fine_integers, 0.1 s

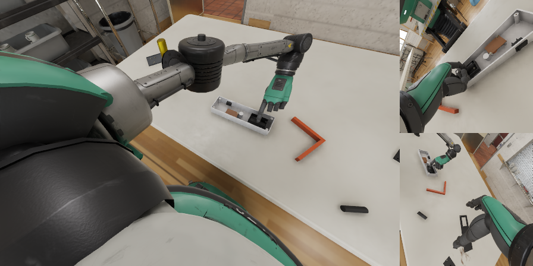R 404 -408 317, 0 0 -100, 76 65 0, 96, tips 15 -12 123, 21 102 125, 4 106 125, -13 106 121, -28 104 102. L 538 45 43, 7 -17 -98, 100 6 6, 0, tips 32 -78 94, 29 -110 121, 5 -40 64, -10 -38 59, -22 -37 54. Base. Head 35 54. Camera 122 42 492, 35 34 -87, 57 -82 -9
40420,-40847,31660,-13130,-28501,-49,9600,1500,-1219,12296,2084,10199,12541,428,10650,12491,-1285,10636,12147,-2772,10450,10210,53793,4520,4259,20479,21540,-1163,0,3231,-7800,9420,2896,-10997,12125,534,-4039,6375,-990,-3794,5852,-2226,-3726,5443,0,0,0,6165,9430

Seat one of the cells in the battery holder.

40435,-40826,31662,-13130,-28500,-46,9600,1487,-1244,12326,2144,10513,12458,431,10666,12488,-1289,10652,12143,-2764,10472,10214,53850,4469,4332,20455,21503,-1113,0,3231,-7810,9417,2958,-10895,12158,513,-4059,6366,-995,-3731,5923,-2216,-3717,5439,0,2,0,6152,9430
